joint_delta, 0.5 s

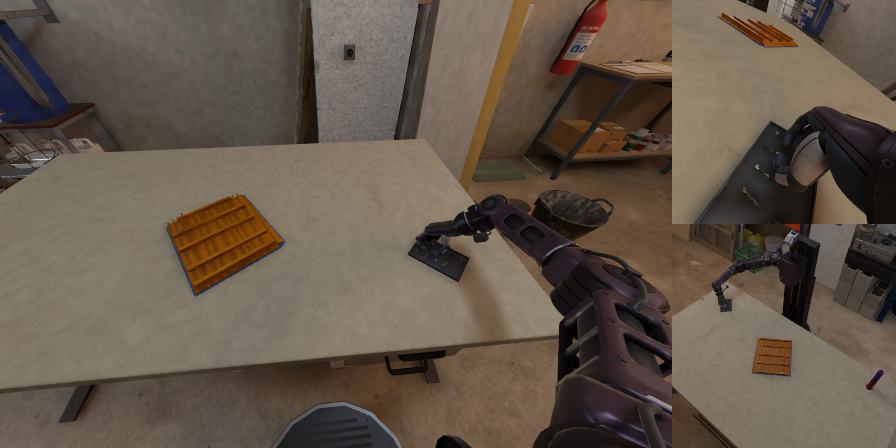R joints 60 55 -69 56 119 -68 -56, 517 -313 13, -23 20 -95, 66 75 0, 6, tips 15 26 90, 15 53 92, 6 37 62, -8 34 55, -18 33 50. Torso joints 584. Base. Head -5 45. Camera 132 -10 547, 70 -6 -71, -9 -100 0

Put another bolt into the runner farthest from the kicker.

R487503501517500510498499t500501500i500499500m500500500r500500499l500500500 B500500500
